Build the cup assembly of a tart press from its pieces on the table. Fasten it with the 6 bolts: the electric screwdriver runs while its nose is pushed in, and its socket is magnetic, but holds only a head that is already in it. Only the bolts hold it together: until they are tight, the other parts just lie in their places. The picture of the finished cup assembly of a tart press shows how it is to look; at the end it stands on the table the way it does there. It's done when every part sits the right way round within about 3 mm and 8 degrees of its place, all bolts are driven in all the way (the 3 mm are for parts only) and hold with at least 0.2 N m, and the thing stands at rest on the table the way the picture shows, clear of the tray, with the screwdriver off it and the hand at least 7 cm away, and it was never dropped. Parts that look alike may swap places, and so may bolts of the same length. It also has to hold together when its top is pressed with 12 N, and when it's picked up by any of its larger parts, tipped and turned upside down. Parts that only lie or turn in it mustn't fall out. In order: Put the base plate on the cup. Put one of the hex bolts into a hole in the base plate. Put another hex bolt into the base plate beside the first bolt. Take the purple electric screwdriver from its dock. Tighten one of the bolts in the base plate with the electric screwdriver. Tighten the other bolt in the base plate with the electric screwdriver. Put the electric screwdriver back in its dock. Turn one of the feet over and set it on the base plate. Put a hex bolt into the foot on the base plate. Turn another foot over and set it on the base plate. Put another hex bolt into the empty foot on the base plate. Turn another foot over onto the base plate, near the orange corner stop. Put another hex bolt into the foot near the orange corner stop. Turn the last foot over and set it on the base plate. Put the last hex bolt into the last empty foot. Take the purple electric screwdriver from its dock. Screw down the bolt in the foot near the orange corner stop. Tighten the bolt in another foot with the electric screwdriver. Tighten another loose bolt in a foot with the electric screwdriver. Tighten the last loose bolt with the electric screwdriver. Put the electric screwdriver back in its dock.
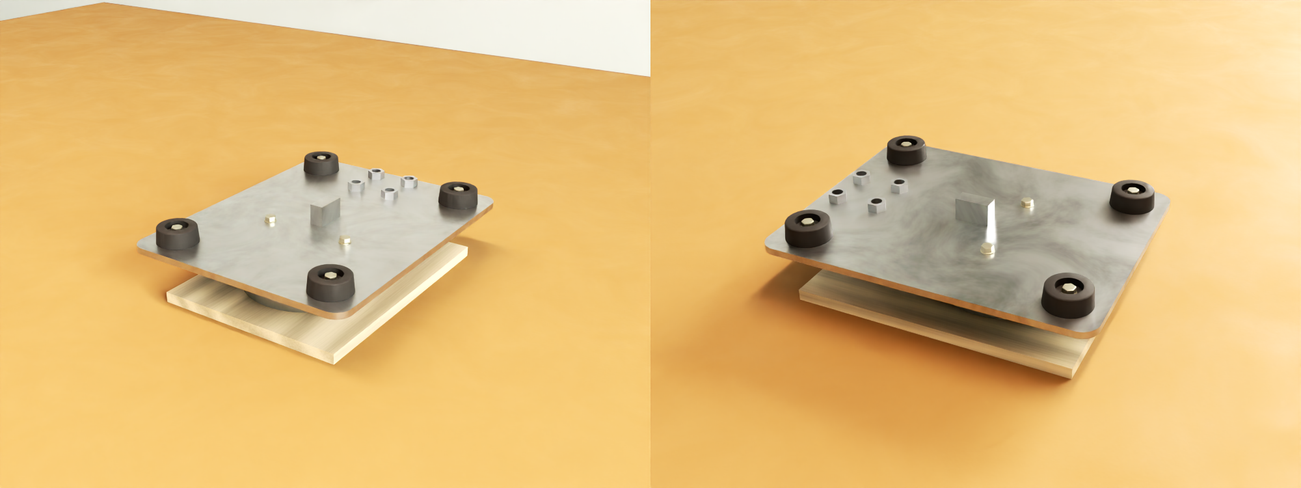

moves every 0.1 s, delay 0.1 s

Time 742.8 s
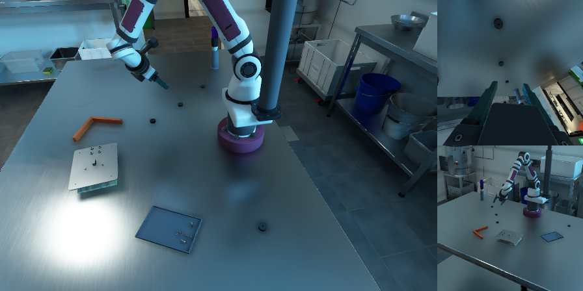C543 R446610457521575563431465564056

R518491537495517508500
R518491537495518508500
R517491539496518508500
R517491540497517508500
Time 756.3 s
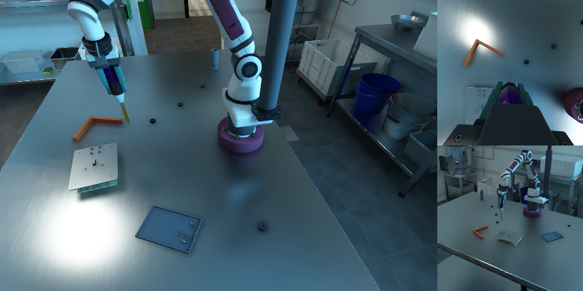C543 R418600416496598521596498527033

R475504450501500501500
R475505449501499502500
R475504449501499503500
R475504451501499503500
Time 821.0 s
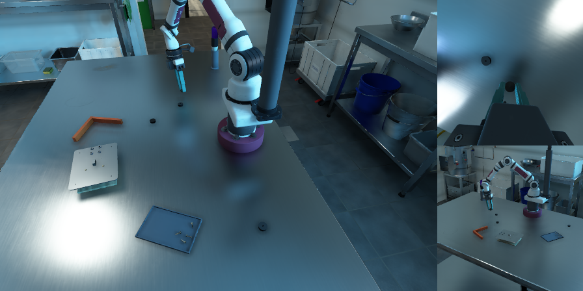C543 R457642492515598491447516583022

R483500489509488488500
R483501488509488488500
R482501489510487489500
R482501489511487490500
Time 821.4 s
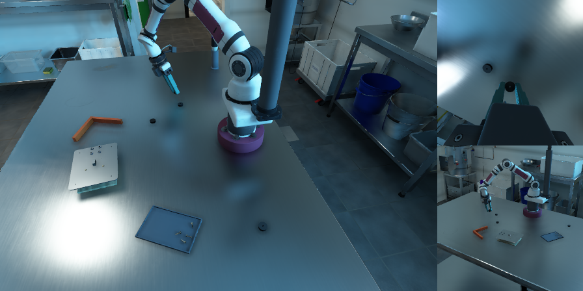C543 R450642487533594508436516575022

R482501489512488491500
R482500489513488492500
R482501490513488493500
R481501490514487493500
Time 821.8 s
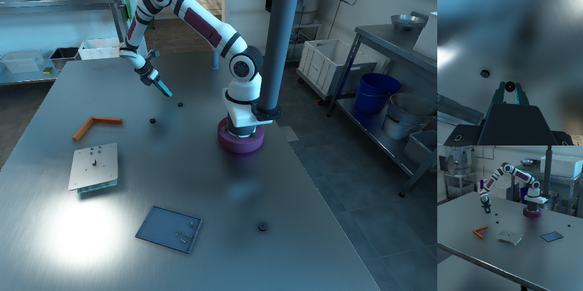C543 R442642483542586530426514565022

R480501490514487494500
R479501490514487496500
R479501490514487497500
R479501489515487498500
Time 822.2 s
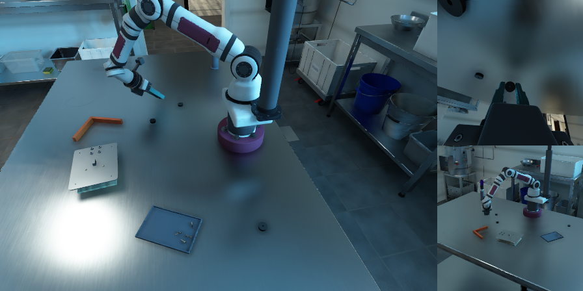C543 R434642478541574554416508553022

R480502490514488499500
R482504491513489500500
R486506493510491500500
R489508495507493500500
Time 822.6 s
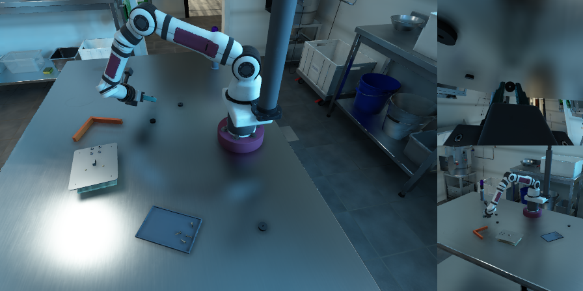C543 R426643474532560574408501539022

R493508497
R498507498501498500500
R500505499
hold
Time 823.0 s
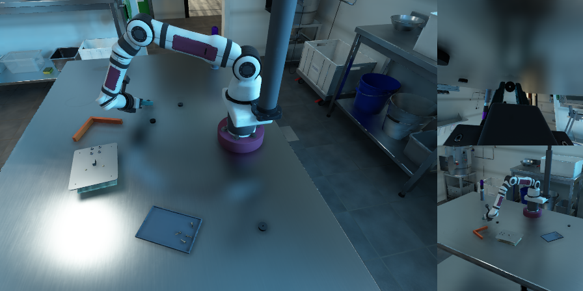C543 R423646473527555579405498533022

R500501500
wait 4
R500500500500500500514
R500500500500500500510
hold
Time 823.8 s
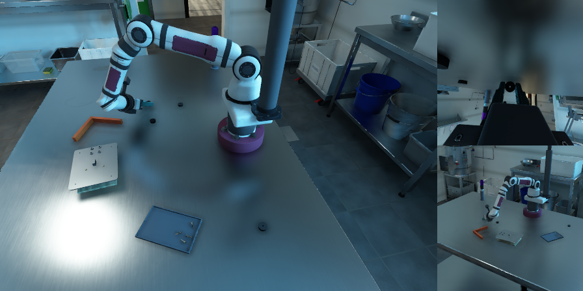C543 R423646473526555580405498532022

hold
hold
R500500500499500500500
R500499500496500501500
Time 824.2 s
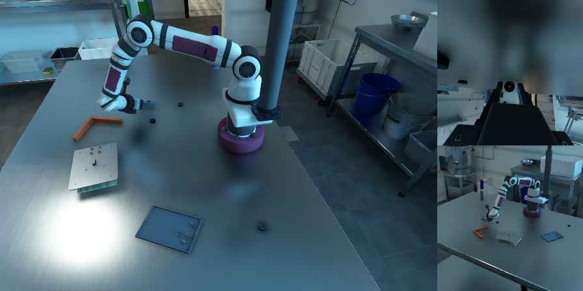C543 R423646473526555580405498532032

R500499501492500503500
R501498501487500505500
R500498500483500506500
R500498500481500506500
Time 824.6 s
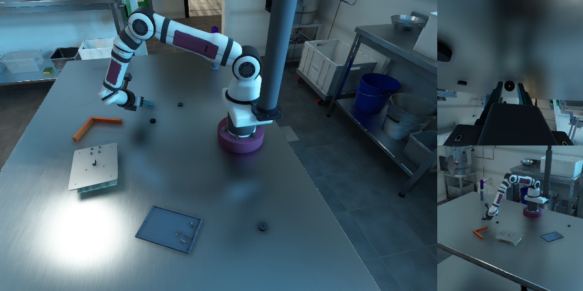C543 R423646473524564573405498532032

R500499500481500506500
R500499500481500506500
R500499501481500506500
R500499501481500506500
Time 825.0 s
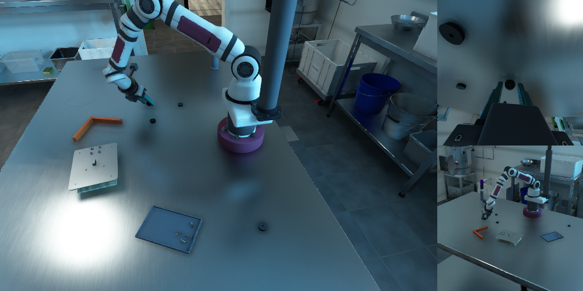C543 R423646473518583553405499532032

R500500500480500506500
R500500500480500506500
R500499501481501506500
R500500501481501507500
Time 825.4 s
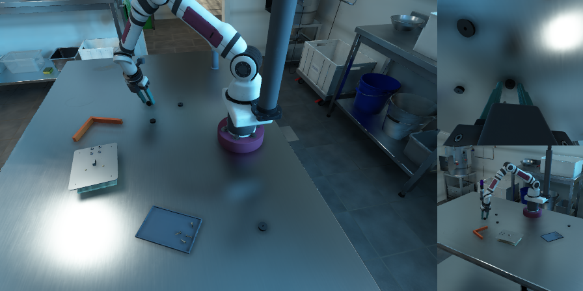C543 R423646473510595528405501532032

R500500500481500507500
R501500500481500506500
R501500500481500506500
R500501500480500507500
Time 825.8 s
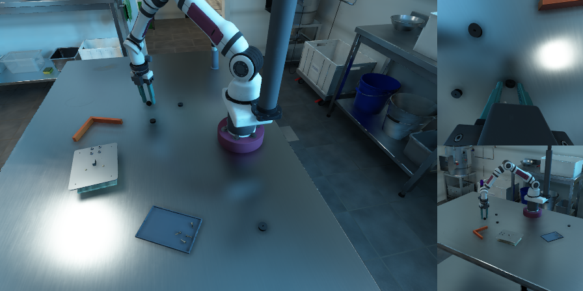C543 R423646473502600501405501533032

R500501500480500507500
R500501500481500507500
R500501500481500507500
R500501500481499507500
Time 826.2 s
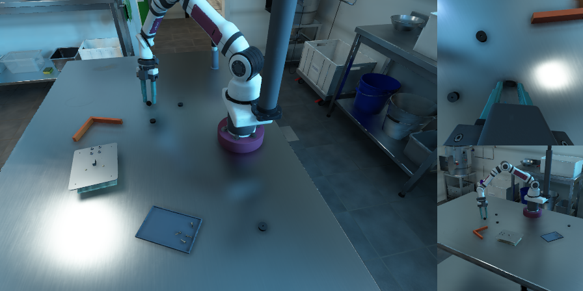C543 R423646473493596474405502533032

R500501500481499506500
R500502500482500506500
R500502500486501505500
R500501500490501504500
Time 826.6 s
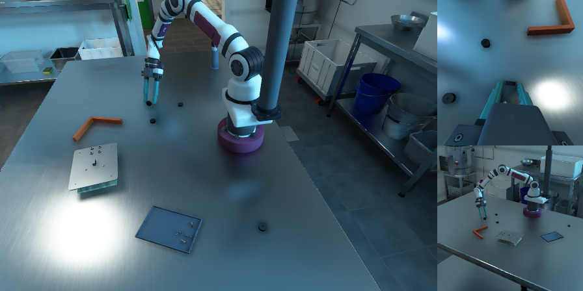C543 R423646472485585449405502531032

R500500500494500502500
hold
hold
hold
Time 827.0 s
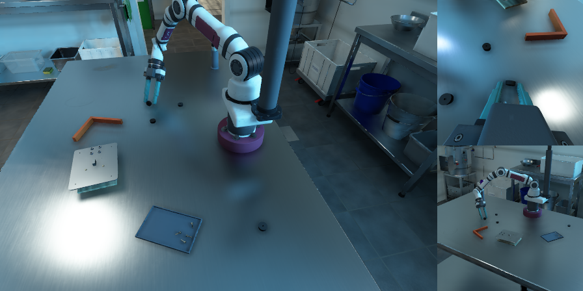C543 R423646472482578441405502532032

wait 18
R500501500
R499502500
R499503500
hold
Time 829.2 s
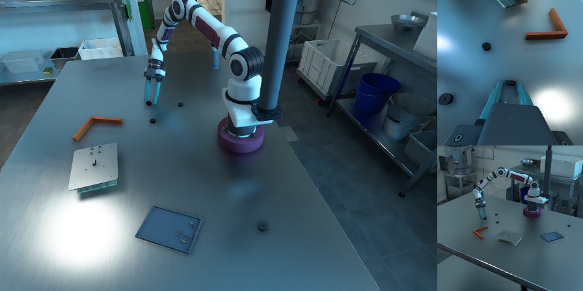C543 R423647472482579441405502532032

R500501500
R500502500500500500485
hold
hold
hold
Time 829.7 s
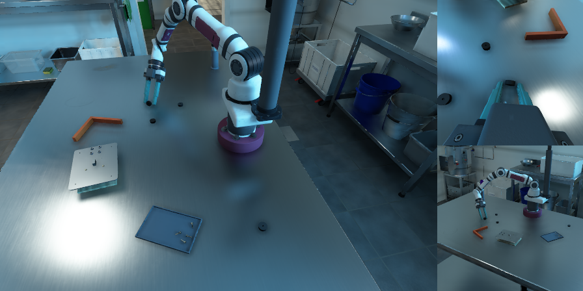C543 R423647473482578441405502531026

hold
hold
R500502499501500500493
R500502499501500500504
R500502499500500500500
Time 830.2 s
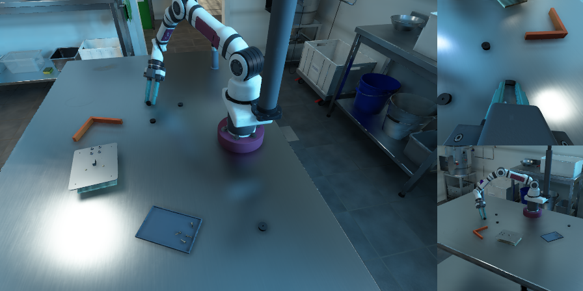C543 R423647473482579441405502532022

hold
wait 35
R500501499
R500499499
R500496498
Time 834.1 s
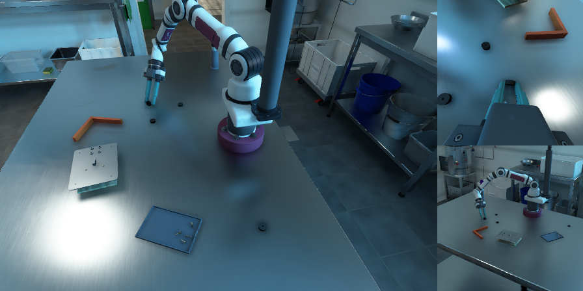C543 R423647473482579441405502532022

R499491493503498499500
R498487486506496498500
R497485478509494497500
R495485470512491497500
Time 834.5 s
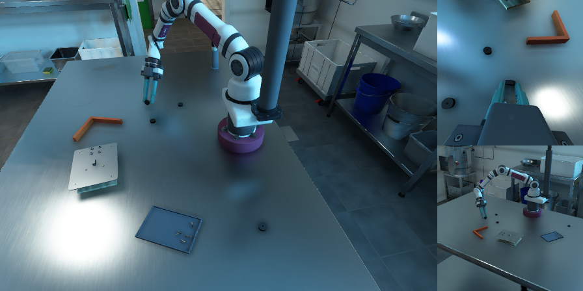C543 R422643468485582445404501528022

R493487463515490496500
R493489460516489496500
R492490459516489497500
R491491458516489498500
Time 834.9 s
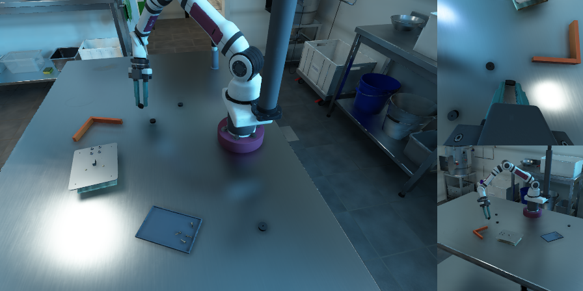C543 R420638453496593464401501515022

R490492458516489499500
R489493459516489499500
R489494461516489500500
R489495461516490501500
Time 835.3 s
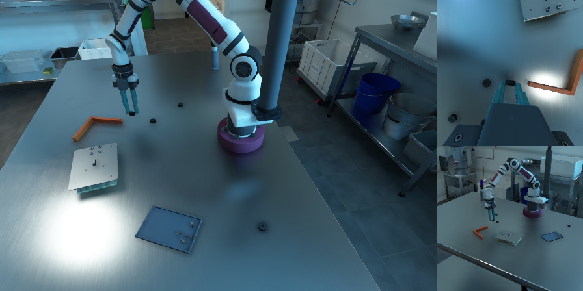C543 R416635436501599487400501499022

R490495461516490502500
R490495461516489502500
R489495461516489503500
R488495461516490504500
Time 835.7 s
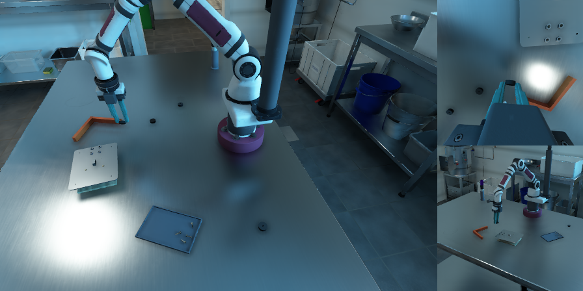C543 R412633420498599512401500484022

R488496461516490504500
R488498461516489505500
R488499460516489506500
R488499460516489506500
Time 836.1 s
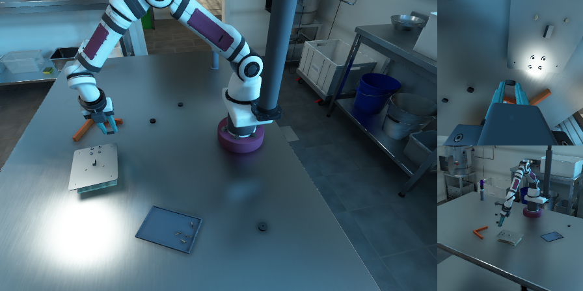C543 R407632404488593534405500469022

R487499460515489506500
R486500459515489507500
R486500458515489508500
R486501459514489509500
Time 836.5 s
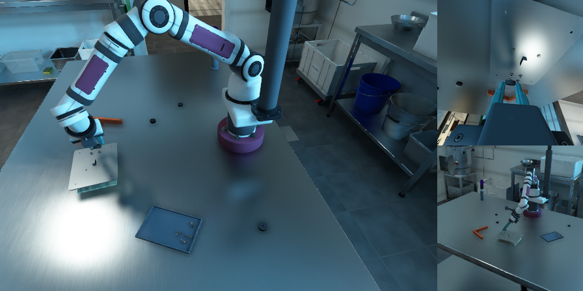C543 R401631387474582552411500455022

R486502458514489510500
R486504458514489510500
R487505461512489509500
R489506466510490509500
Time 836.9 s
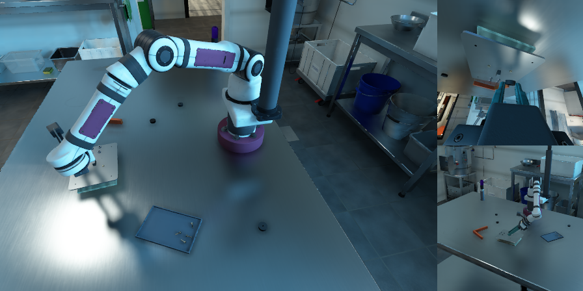C543 R396632369456565561418499442022

R492505475508493507500
R494504484506495504500
R496502492503497502500
hold
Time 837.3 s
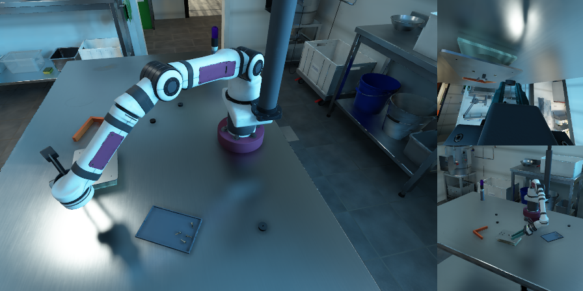C543 R393633360445555563424499435022

hold
hold
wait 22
R501501499
R502502497
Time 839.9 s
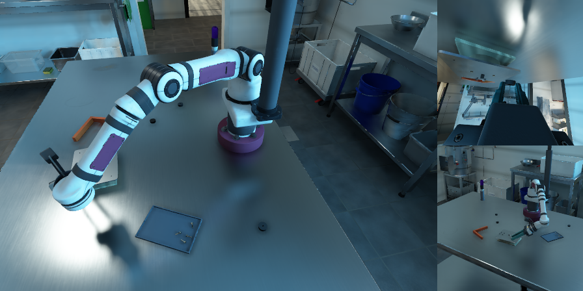C543 R393633360444554563424499434022

R504504495
R505506494
R504506495
R503506497
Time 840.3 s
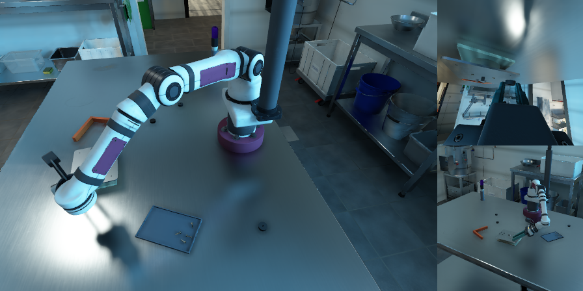C543 R394635358444554563424499434022

R502506498
R501505499
hold
R500503500
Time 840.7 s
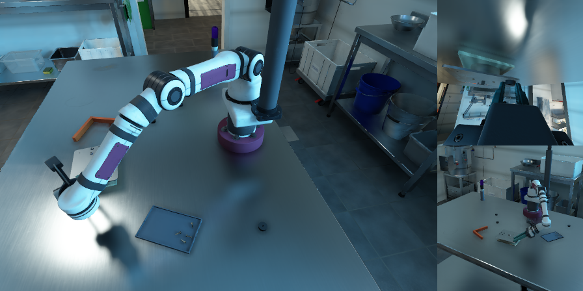C543 R395637357444554563424499435022

hold
hold
hold
hold
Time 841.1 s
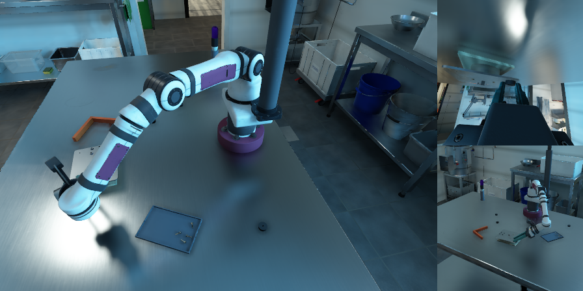C543 R395637357444554563425499434022

hold
R500502500499500499514
R500502500499500500510
hold
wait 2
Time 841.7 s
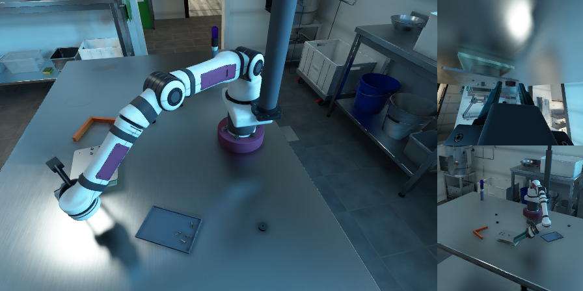C543 R395638357444554563425498434034

R501498499
R502495499
R503491498
R503488497
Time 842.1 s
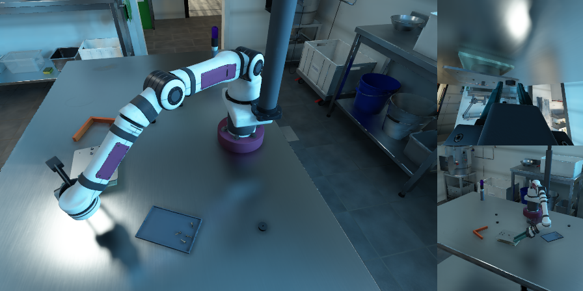C543 R395637357444554563425498434032

R503488496
R503490497
R502494498
hold
